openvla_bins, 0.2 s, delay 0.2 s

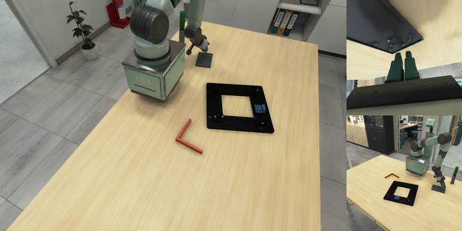R 206 -428 1211, 45 9 89, -73 -53 42, 10. Camera 743, -1 -61 -79

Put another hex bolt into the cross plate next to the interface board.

128 132 133 127 129 127 27
